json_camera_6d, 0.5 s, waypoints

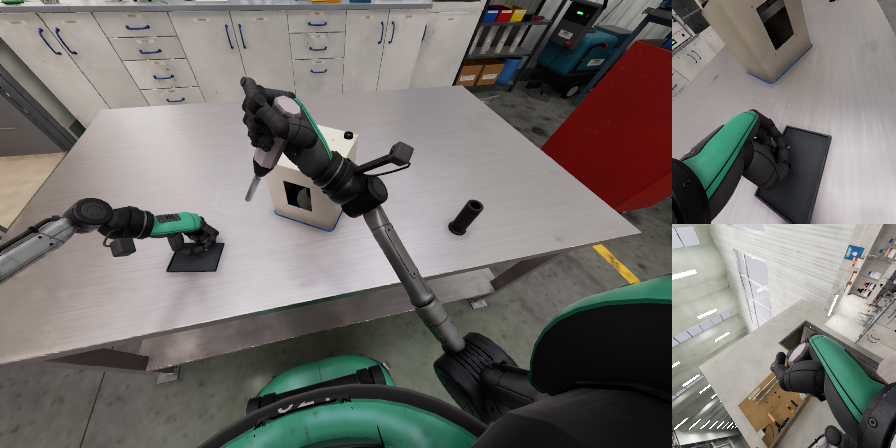R -118 -130 253, -75 9 -66, -26 -95 16, 0, tips 36 65 102, 20 36 70, 6 35 70, -9 30 68, -21 28 67. L -332 65 573, 11 68 72, -69 58 -43, 0, tips 18 -41 106, 19 -54 107, 6 -43 70, -10 -40 63, -21 -39 56. Base. Camera 510, 3 -59 -81
{"right": {"position": [-0.118, -0.130, 0.253], "rotation": [0.613, -0.292, -0.734, -0.262, -0.952, 0.160], "gripper": 0.000, "thumb": [0.036, 0.065, 0.102], "index": [0.020, 0.036, 0.070], "middle": [0.006, 0.035, 0.070], "ring": [-0.009, 0.030, 0.068], "little": [-0.021, 0.028, 0.067]}, "left": {"position": [-0.332, 0.065, 0.573], "rotation": [0.713, 0.451, -0.537, -0.692, 0.578, -0.434], "gripper": 0.000, "thumb": [0.018, -0.041, 0.106], "index": [0.019, -0.054, 0.107], "middle": [0.006, -0.043, 0.070], "ring": [-0.010, -0.040, 0.063], "little": [-0.021, -0.039, 0.056]}, "base": [0.000, 0.000, 0.000]}

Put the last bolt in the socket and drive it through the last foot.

{"right": {"position": [-0.118, -0.130, 0.252], "rotation": [0.607, -0.296, -0.738, -0.267, -0.950, 0.161], "gripper": 0.000, "thumb": [0.033, 0.071, 0.098], "index": [0.021, 0.042, 0.053], "middle": [0.005, 0.043, 0.056], "ring": [-0.010, 0.040, 0.050], "little": [-0.023, 0.040, 0.047]}, "left": {"position": [-0.333, 0.063, 0.567], "rotation": [0.706, 0.452, -0.545, -0.700, 0.562, -0.440], "gripper": 0.000, "thumb": [0.018, -0.046, 0.103], "index": [0.020, -0.048, 0.104], "middle": [0.006, -0.044, 0.064], "ring": [-0.009, -0.041, 0.057], "little": [-0.021, -0.041, 0.052]}, "base": [0.000, 0.000, 0.000]}
